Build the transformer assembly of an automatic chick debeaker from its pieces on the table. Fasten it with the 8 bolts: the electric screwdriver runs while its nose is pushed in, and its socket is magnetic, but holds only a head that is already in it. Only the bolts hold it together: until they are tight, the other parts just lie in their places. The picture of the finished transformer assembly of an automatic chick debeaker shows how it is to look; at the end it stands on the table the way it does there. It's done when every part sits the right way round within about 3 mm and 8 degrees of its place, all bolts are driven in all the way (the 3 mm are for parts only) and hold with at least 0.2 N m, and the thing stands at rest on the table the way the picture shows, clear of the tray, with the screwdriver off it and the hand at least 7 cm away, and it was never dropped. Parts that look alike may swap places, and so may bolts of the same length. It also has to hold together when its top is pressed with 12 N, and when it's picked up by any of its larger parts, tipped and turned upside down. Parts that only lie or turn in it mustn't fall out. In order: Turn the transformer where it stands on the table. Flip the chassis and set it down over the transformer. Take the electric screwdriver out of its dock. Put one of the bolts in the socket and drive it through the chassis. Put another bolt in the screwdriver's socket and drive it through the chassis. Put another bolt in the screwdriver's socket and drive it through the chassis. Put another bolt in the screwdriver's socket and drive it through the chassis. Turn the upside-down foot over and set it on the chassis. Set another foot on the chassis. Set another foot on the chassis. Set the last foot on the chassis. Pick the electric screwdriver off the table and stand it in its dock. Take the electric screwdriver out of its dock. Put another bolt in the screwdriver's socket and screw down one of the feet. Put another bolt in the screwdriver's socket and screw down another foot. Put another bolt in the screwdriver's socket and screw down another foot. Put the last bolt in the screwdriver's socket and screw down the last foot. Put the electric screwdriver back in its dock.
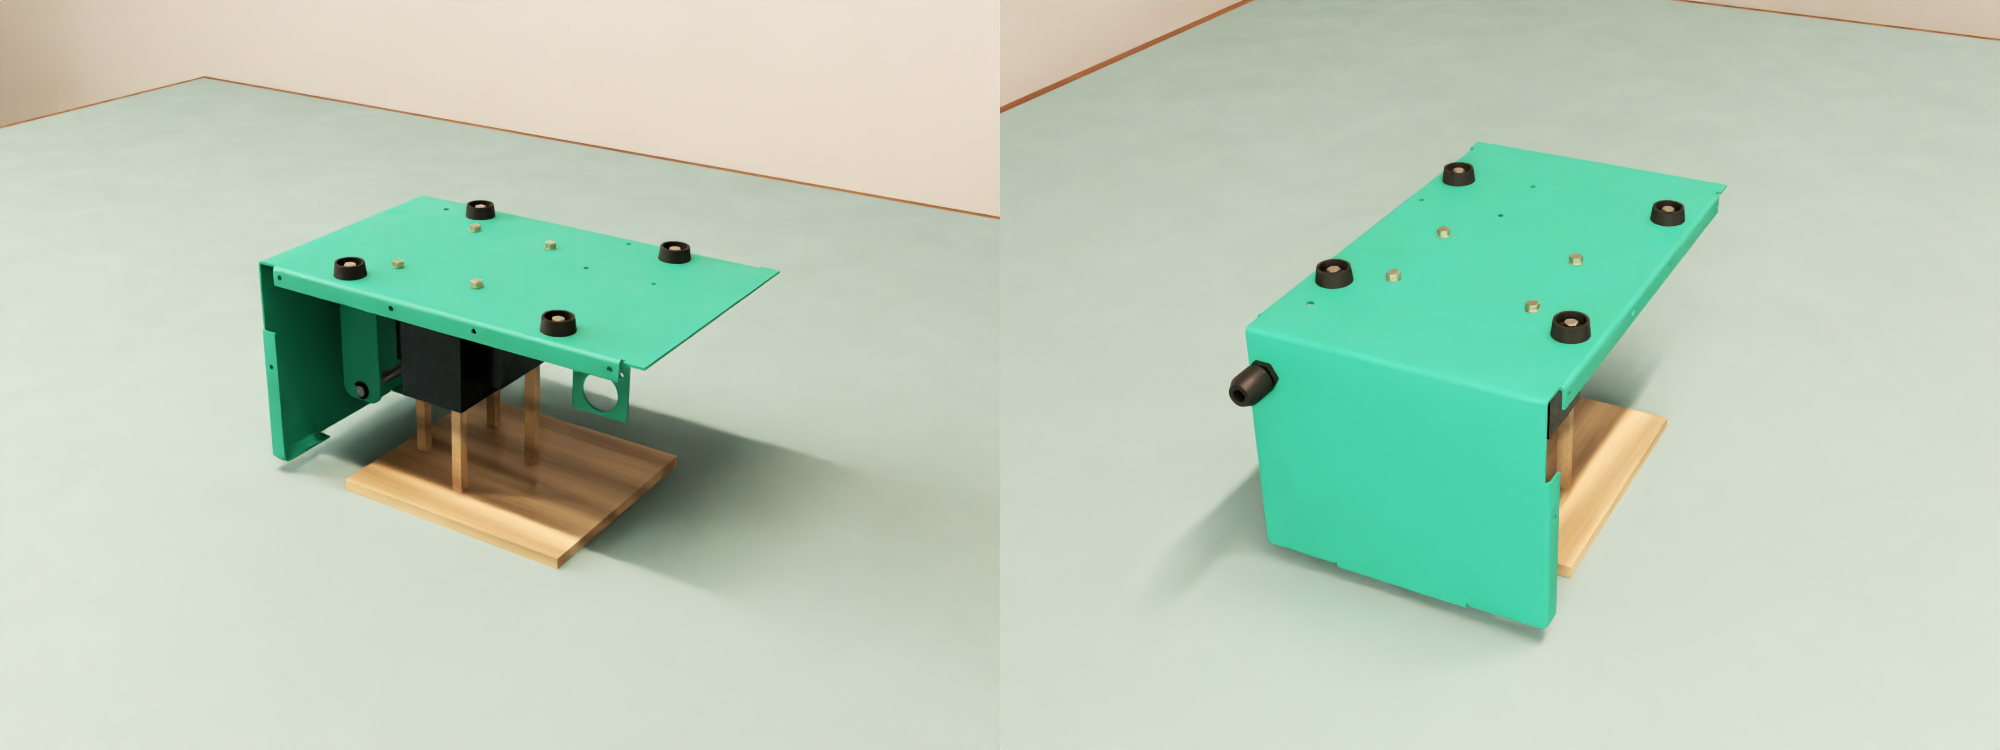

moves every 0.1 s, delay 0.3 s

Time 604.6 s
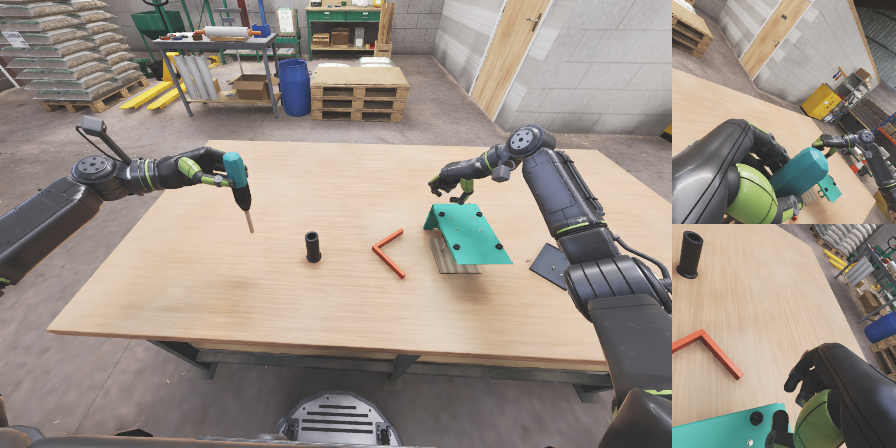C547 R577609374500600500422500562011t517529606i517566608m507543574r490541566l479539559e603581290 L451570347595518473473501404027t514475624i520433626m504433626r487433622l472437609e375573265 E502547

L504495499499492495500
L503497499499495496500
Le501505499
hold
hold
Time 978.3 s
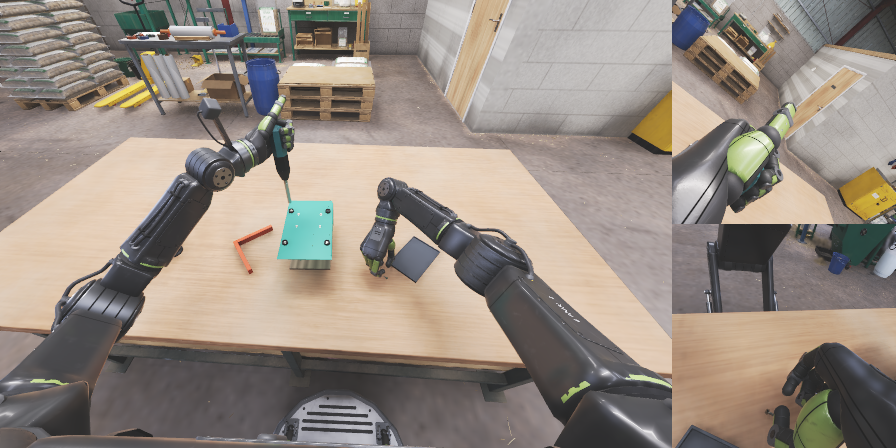C547 R535644338525594477432500426004t518533606i518561608m507543574r490540566l479539559e567586303 L483562380596507527527501404000t565404579i523467566m505468569r489470569l471455578e405596288 E502547

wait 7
R501501498
R501504498
R501507497
R501509497
R502512497
R502512498500501500500
R502510498
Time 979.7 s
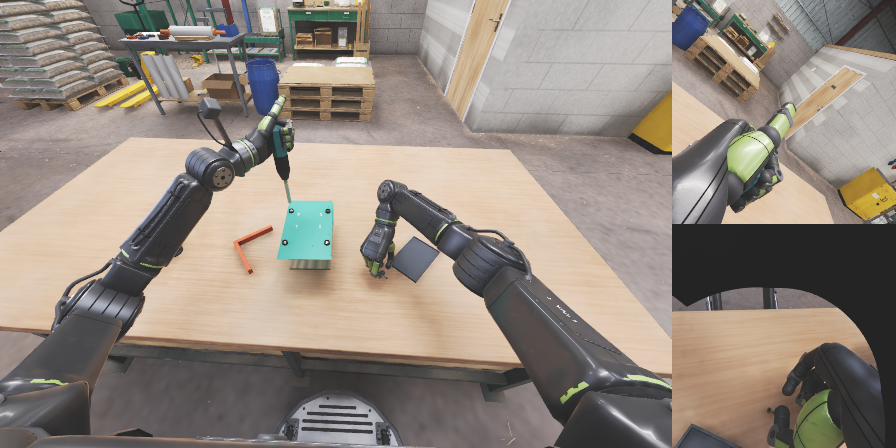C547 R536646338525594477432500426004t518533606i518561608m507543574r490540566l479539559e566586303 L483562380596507527527501404000t565404579i523467566m505468569r489470569l471455578e405596288 E502547

R501507498
R501504498
hold
R501500498
hold
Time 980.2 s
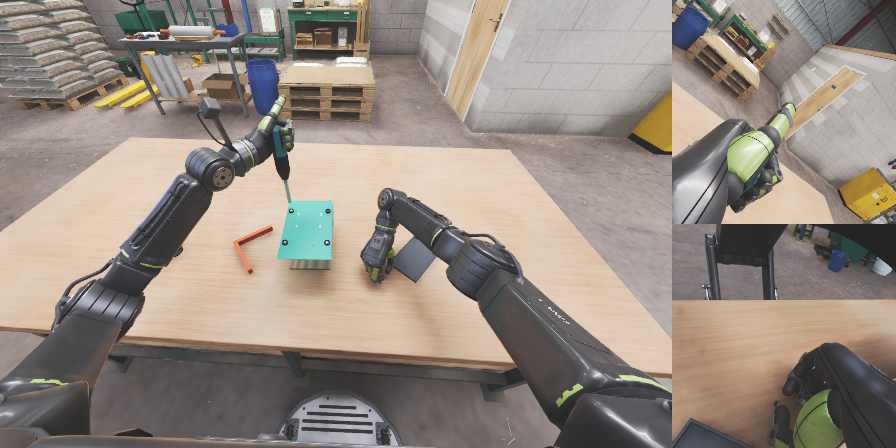C547 R536653337525594477432500427004t518533606i518561608m507543574r490540566l479539559e563588303 L483562380596507527527501404000t565404579i523467566m505468569r489470569l471455578e405596288 E502547

hold
R500498499
hold
hold
hold
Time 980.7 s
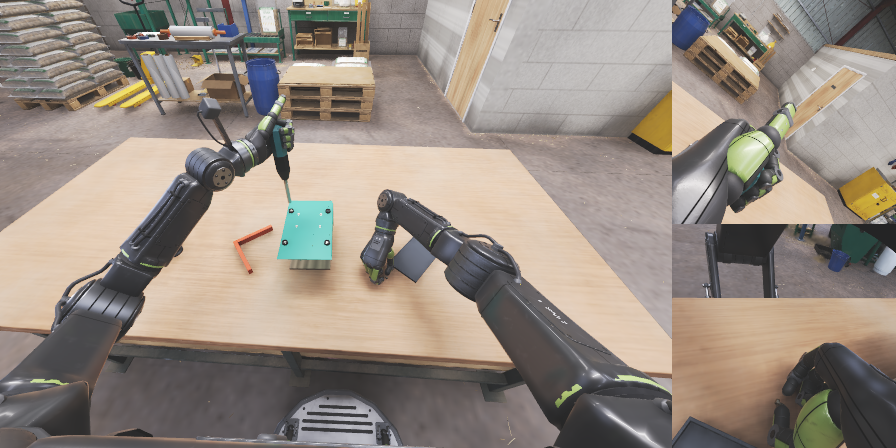C547 R536653337525594477432500427004t518533606i518561608m507543574r490540566l479539559e563588302 L483562380596507527527501404000t565404579i523467566m505468569r489470569l471455578e405596288 E502547

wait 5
R501500498
R501502498
R501503498
R501502498
R501502498
Rt499504500i500496500
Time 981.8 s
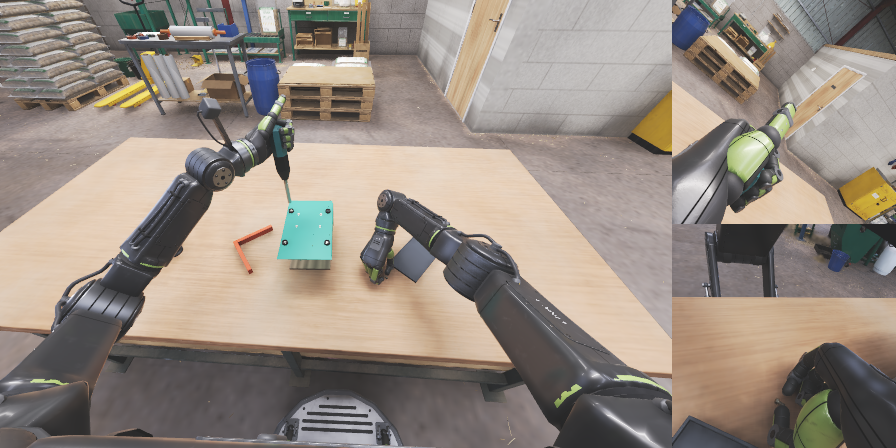C547 R536654337525594477432500427004t518533606i518561608m507543574r490540566l479539559e562588303 L483562380596507527527501404000t565404579i523467566m505468569r489470569l471455578e405596288 E502547

R501501498
Ri500496501
R501500498t500502501i501496501
Ri500496501
Rt500502500i500495500
